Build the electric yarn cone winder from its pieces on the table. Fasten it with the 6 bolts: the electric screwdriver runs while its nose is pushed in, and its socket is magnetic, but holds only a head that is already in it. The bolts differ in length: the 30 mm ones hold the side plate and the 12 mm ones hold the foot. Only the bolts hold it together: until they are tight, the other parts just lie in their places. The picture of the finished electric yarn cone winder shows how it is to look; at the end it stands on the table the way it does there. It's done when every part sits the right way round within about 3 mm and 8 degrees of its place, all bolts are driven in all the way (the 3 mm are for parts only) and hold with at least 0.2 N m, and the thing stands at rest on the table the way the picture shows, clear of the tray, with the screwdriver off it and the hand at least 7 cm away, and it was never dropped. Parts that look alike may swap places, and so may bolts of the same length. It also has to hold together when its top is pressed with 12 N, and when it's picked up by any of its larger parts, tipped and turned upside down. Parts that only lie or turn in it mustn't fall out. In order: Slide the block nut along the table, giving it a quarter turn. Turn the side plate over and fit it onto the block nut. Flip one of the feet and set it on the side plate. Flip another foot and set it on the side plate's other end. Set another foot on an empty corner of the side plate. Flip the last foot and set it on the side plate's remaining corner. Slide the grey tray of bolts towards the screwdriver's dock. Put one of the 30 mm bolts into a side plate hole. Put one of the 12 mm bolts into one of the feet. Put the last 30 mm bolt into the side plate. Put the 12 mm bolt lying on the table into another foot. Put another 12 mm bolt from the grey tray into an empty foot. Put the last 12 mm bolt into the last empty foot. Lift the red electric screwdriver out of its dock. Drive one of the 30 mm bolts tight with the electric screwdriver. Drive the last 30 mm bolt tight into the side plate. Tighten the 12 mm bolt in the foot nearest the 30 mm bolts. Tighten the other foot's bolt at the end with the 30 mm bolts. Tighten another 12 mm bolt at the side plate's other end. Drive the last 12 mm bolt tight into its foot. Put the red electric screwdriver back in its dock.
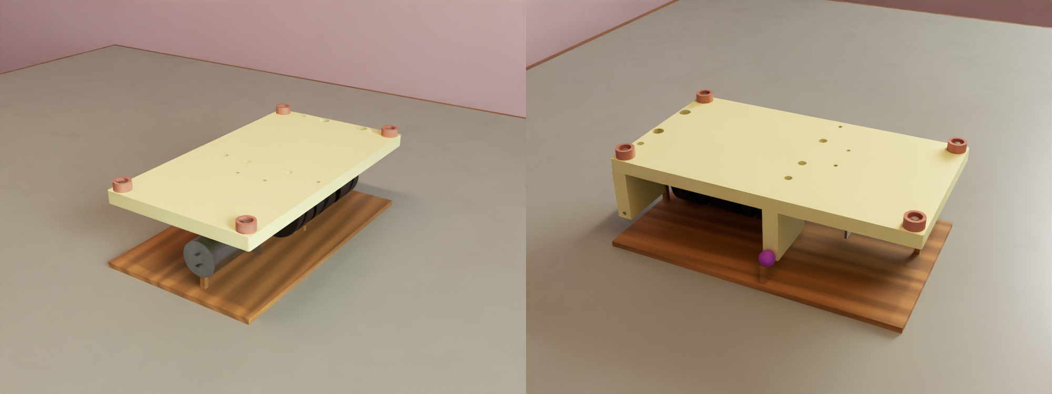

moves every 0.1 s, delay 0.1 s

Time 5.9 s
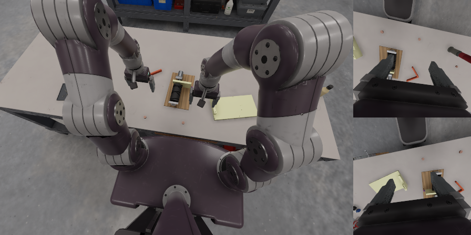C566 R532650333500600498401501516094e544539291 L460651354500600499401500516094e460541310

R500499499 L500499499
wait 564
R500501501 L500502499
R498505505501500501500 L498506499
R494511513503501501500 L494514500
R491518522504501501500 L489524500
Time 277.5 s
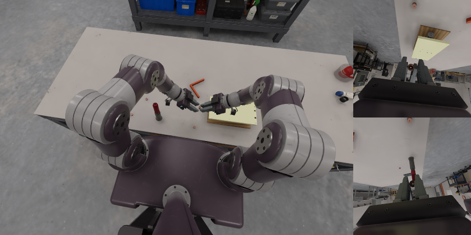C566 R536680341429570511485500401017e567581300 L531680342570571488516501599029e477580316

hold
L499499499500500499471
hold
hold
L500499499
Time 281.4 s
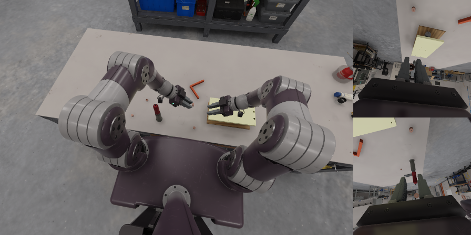C566 R547684340429569511484500401030e574584300 L521674344571570489515500599018e470575313

L500482500
L500493499
hold
hold
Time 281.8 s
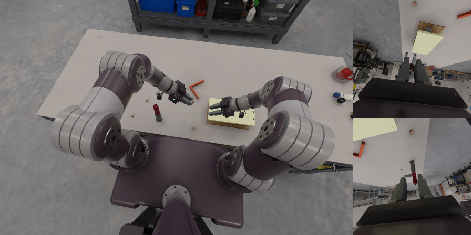C566 R548685340429570511484500401030e575585302 L521667344570570488516501599018e469571310

hold
hold
hold
R500502499 L499502499
R500508499 L499508499e500508500
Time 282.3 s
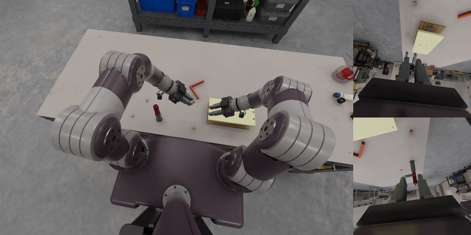C566 R549685340429570511484500401030e575585302 L521667344570570488516501599018e469572310

R499515499 L500515499e500516499
R499522499 L500522499e500523499
R500526499e500527501 L499526499e500527499
R500530500e500531501 L499530499e500531499
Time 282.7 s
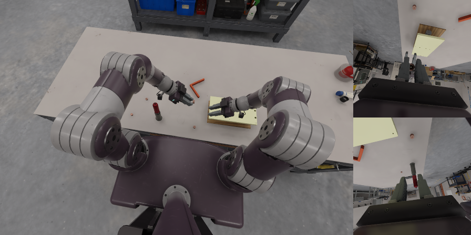C566 R548686340429570511484499401030e575584302 L521668344570570488516501599018e469571310

R500531500e500532500 L500531499e500532499
R499530499e500531500 L500531499e500531499
R499527499e500528500 L499527499e500528500
R499523499 L499523499e500523500
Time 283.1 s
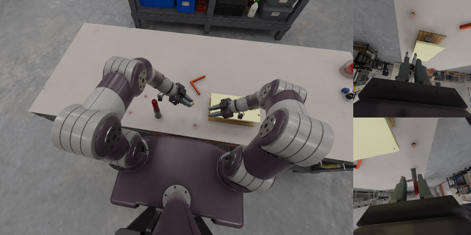C566 R548689340429569511485499401030e575588302 L521671344570570488516501599018e469574310

R500516499 L499516499
R500509499 L499509499
hold
hold
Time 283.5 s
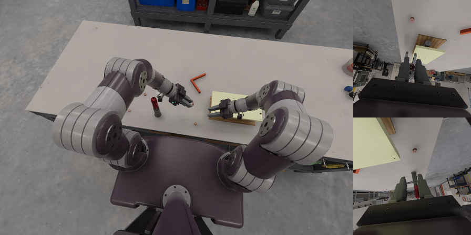C566 R548691340429569511484499401030e575591303 L521673344570570488516501599018e469577311

L500499499
hold
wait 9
R502499499499501499500 L500500499498498501500
R507499498496504498500 L503501499494492502500e504495507
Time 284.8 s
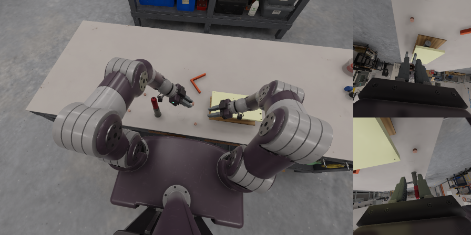C566 R549691340429570511484499401030e576590302 L521673344570570488515502599018e470577311

R515499497492509496500 L508503500487484502500e508492513
R527500495486515492500e506489497 L513505500478473503500
R537502493481521489500 L517508500472465504500
R542501491479525487500 L519508500469461504500
